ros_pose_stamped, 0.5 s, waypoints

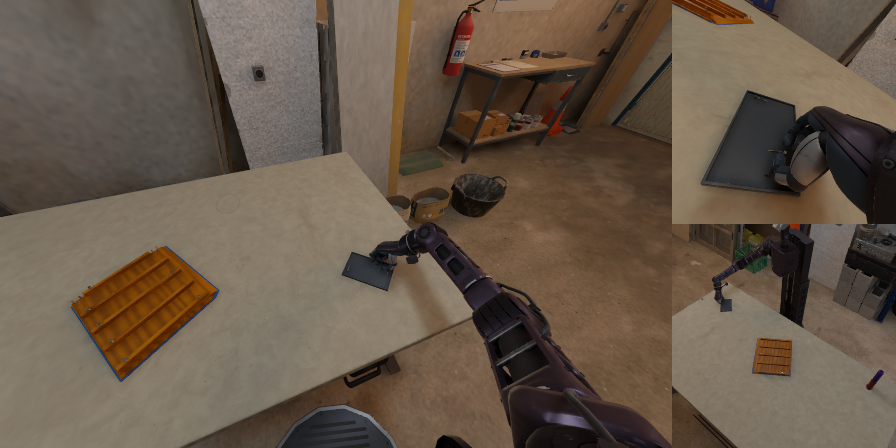R 536 -187 5, -22 22 -95, 72 70 0, 6, tips 15 26 91, 15 52 91, 6 36 62, -8 34 55, -18 33 50. Base. Head -5 45. Camera 132 -10 631, 70 -6 -71, -9 -100 0
pose: {position: {x: 0.5365, y: -0.1865, z: 0.0051}, orientation: {x: -0.383, y: -0.910, z: -0.061, w: 0.145}}
gripper: {position: 0.0057}
thumb: {thumb_x: 0.0150, thumb_y: 0.0260, thumb_z: 0.0908}
index: {index_x: 0.0149, index_y: 0.0522, index_z: 0.0912}
middle: {middle_x: 0.0055, middle_y: 0.0365, middle_z: 0.0618}
ring: {ring_x: -0.0085, ring_y: 0.0342, ring_z: 0.0551}
little: {little_x: -0.0175, little_y: 0.0331, little_z: 0.0496}
base: {forward: 0.0000, left: 0.0000, turn_left: 0.000}
head: {pan: -0.091, tilt: 0.794}

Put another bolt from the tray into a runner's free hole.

pose: {position: {x: 0.5362, y: -0.1860, z: 0.0020}, orientation: {x: -0.384, y: -0.910, z: -0.061, w: 0.144}}
gripper: {position: 0.0058}
thumb: {thumb_x: 0.0151, thumb_y: 0.0258, thumb_z: 0.0908}
index: {index_x: 0.0148, index_y: 0.0521, index_z: 0.0911}
middle: {middle_x: 0.0055, middle_y: 0.0367, middle_z: 0.0616}
ring: {ring_x: -0.0084, ring_y: 0.0342, ring_z: 0.0552}
little: {little_x: -0.0175, little_y: 0.0331, little_z: 0.0492}
